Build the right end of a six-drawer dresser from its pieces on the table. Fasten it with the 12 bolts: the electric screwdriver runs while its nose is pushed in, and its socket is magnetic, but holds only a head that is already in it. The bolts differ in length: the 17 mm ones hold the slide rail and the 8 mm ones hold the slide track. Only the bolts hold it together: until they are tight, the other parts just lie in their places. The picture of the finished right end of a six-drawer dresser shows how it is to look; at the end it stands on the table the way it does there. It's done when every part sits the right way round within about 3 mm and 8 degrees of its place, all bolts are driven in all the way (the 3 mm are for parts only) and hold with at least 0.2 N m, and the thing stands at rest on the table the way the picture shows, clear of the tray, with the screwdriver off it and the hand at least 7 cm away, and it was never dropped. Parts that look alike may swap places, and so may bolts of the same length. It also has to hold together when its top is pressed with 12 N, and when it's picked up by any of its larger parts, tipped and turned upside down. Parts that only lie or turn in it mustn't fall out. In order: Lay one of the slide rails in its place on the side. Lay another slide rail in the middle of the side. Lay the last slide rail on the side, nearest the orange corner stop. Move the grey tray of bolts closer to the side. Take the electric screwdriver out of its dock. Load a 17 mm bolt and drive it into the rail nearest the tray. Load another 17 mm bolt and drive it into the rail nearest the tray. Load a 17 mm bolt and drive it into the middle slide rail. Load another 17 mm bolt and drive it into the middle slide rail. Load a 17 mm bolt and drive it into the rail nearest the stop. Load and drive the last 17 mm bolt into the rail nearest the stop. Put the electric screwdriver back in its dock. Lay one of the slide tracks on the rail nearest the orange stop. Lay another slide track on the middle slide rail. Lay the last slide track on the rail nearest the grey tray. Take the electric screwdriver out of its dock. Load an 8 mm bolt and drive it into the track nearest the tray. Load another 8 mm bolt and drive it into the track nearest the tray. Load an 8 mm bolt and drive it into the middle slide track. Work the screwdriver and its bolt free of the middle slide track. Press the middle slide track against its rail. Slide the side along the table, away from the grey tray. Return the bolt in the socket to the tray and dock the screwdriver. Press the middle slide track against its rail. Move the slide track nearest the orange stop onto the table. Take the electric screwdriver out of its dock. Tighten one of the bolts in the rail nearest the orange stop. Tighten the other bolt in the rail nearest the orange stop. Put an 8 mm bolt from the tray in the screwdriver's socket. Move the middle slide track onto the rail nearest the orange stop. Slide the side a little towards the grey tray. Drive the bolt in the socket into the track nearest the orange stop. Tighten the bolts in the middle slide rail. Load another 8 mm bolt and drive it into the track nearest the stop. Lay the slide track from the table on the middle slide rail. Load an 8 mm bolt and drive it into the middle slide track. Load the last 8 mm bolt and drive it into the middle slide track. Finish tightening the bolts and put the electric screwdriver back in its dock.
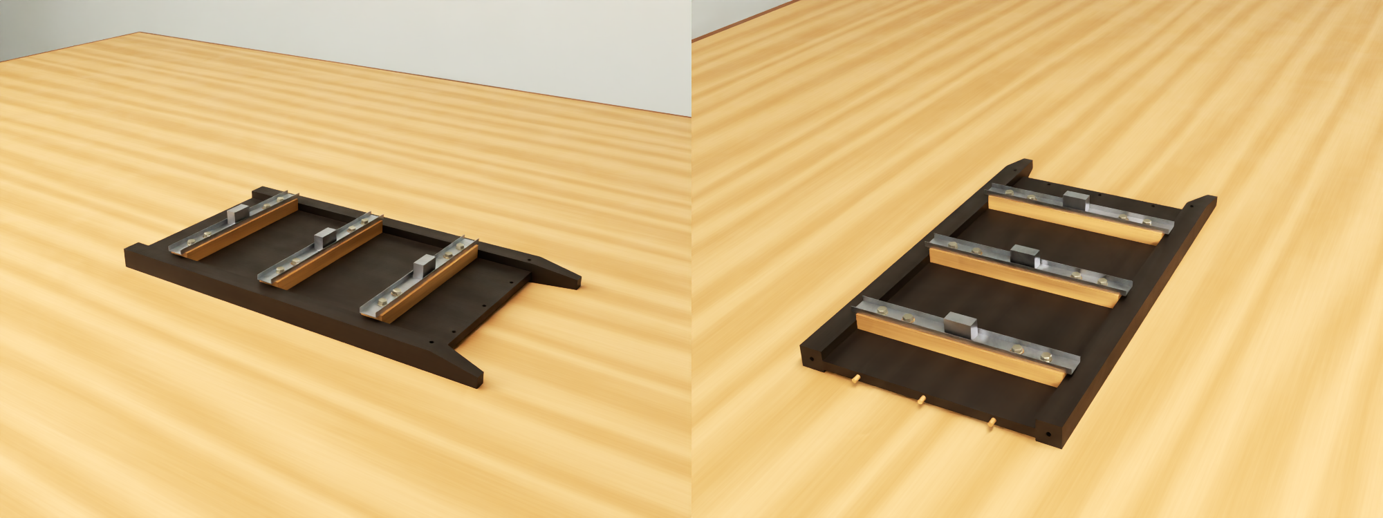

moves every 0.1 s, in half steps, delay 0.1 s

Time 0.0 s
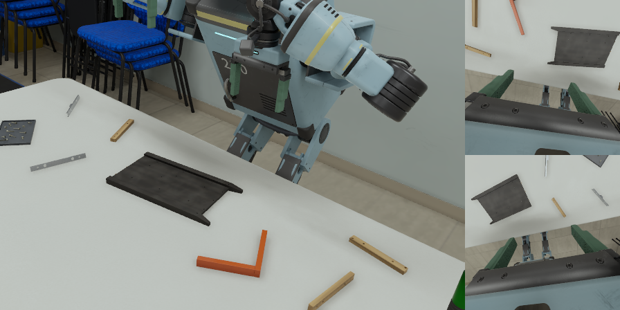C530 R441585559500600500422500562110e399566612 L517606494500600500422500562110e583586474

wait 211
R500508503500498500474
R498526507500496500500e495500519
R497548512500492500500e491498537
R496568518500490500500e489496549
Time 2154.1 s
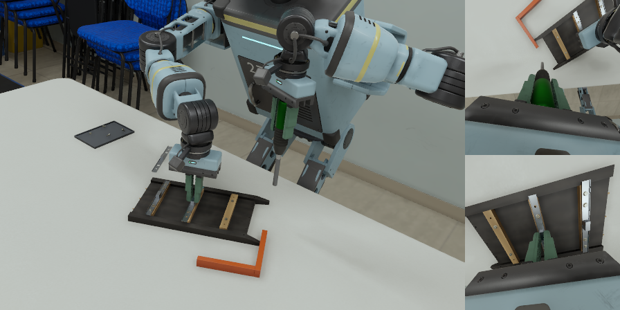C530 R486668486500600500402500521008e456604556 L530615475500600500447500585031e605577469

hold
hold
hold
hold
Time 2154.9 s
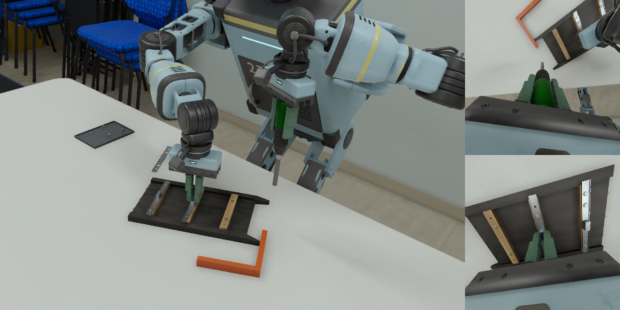C530 R486668486500600500402500521008e456604556 L530615475500600500447500585031e605577469

hold
hold
hold
hold
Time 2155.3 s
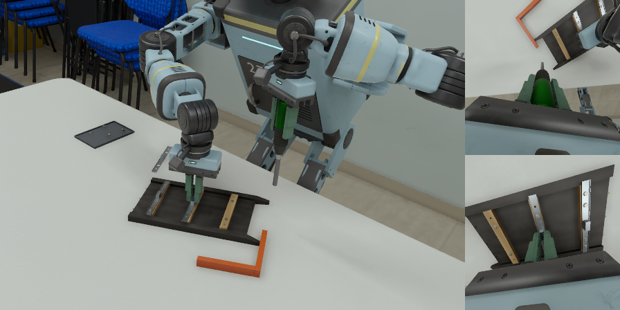C530 R486668486500600500402500521008e456604556 L530615475500600500447500585031e605577469

hold
hold
R500500500
R500502500
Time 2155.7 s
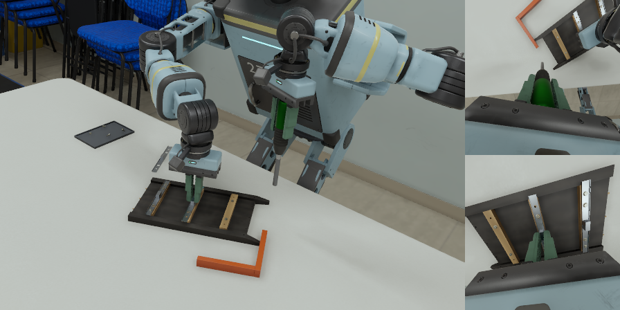C530 R486668486500600500402500521008e456604556 L530615475500600500447500585031e605577469

hold
R500504500 L500498500
hold
R500504500500500500512
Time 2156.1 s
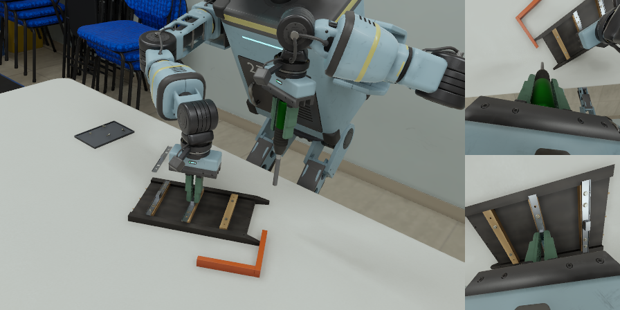C530 R486668486500600500402500521008e456604556 L530615475500600500447500585031e605577469

hold
hold
hold
hold
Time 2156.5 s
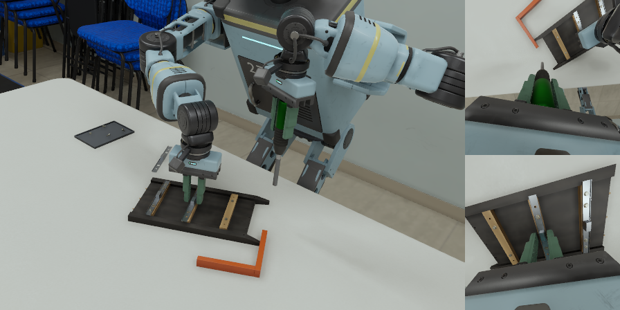C530 R486669486500600500402500521020e456604556 L530615475500600500447500585031e605577469

hold
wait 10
R501496502
R501484502
R500470497500500500530
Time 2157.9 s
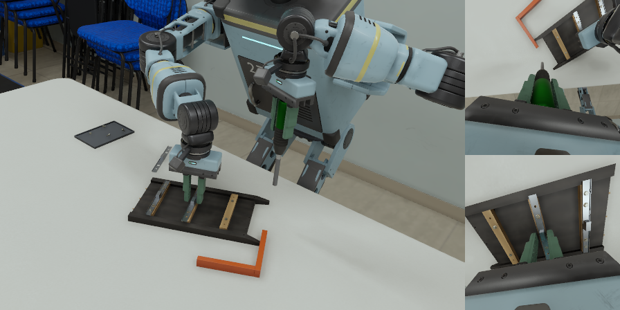C530 R486668486500600500402500521020e456604556 L530615475500600500447500585031e605577469

R497460487
R495456478
R493464472
R493474472
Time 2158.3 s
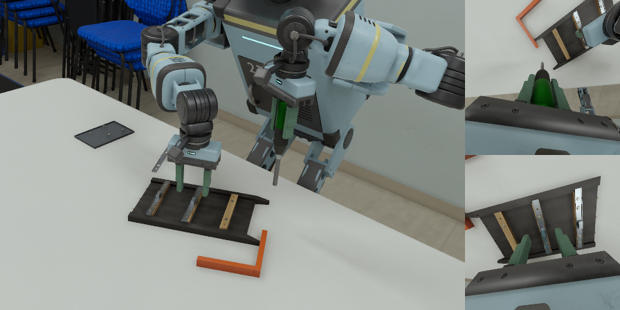C530 R485660483500600500402500521050e457600555 L530615475500600500447500585031e605577469

R495486484
hold
R499500498
hold
hold
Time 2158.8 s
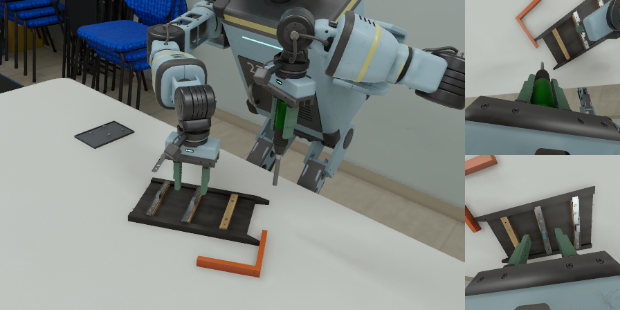C530 R484657480500600500402500521050e461598553 L530615475500600500447500585031e605577469

hold
hold
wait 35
R498500507500500500480
R490500523500502500500
